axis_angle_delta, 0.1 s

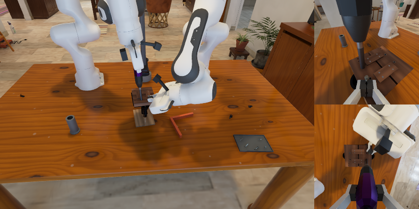R 435 -23 317, 0 15 -99, 99 15 2, 32. L 448 30 162, -38 -84 -38, -91 41 -1, 2. Camera 1118 3 669, -78 6 -63, 7 100 1

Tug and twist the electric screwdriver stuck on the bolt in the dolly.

right position: -0.1 -0.1 -0.2; rotation: -0.06 1.00 -0.07 0.4; gripper: 2.4
left position: -0.2 0.2 -0.7; rotation: 0.98 0.19 0.03 0.6; gripper: 0.0
